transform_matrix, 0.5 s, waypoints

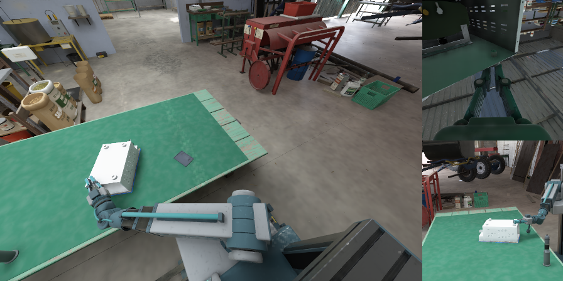R 561 509 161, 95 29 8, -29 96 2, 6. Base. Head -28 50. Camera 23 133 806, 57 -31 -76, -47 -88 0
matrix: 0.074 -0.295 0.953 0.561 0.048 0.955 0.292 0.509 -0.996 0.024 0.085 0.161; gripper: 0.006
base: 0.000 0.000 0.000
head: -0.493 0.865

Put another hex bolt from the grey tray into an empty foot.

matrix: 0.063 -0.295 0.954 0.561 0.038 0.955 0.293 0.509 -0.997 0.018 0.072 0.160; gripper: 0.021
